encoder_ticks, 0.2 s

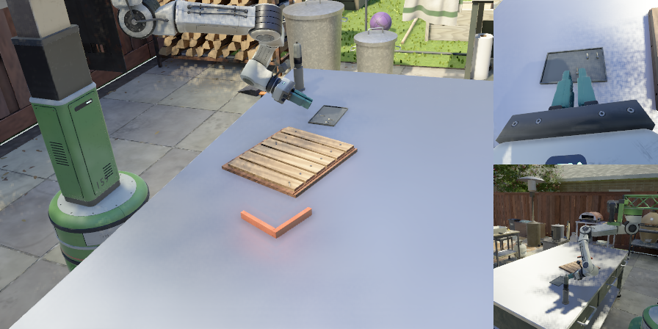R joints -23 84 -128 101 -153 98 137, 699 363 811, 88 9 -46, 10 -100 0, 13. Torso joints 411. Base. Camera 1344 -1214 1559, -44 75 -50, 89 45 -10
1792,3006,596,3193,308,3167,3609,13,411,0,0,2048

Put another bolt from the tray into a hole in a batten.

1800,2999,592,3155,299,3133,3594,13,411,0,0,2048
